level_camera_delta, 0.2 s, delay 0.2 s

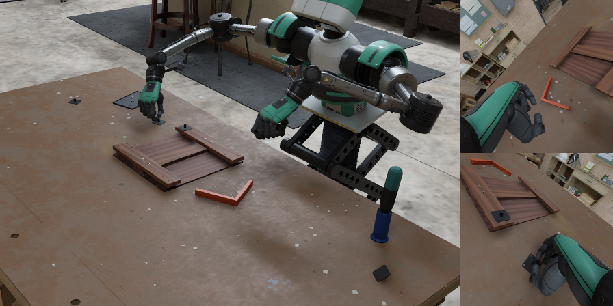R -209 944 2019, 19 98 -6, -32 0 -95, 2, tips 17 35 106, 18 59 108, 6 44 74, -10 40 66, -21 39 59. L 153 781 1570, -1 100 0, 90 1 43, 9, tips 18 -30 107, 18 -64 108, 6 -44 74, -10 -40 66, -21 -39 59. Base. Camera 1714, 2 47 88, 100 -5 0

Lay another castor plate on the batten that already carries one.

R501509499500500500504t500497500i499503500m500500500r500500500l500500500 L500500500500500500501t500500500i500500500m500500500r500500500l500500500
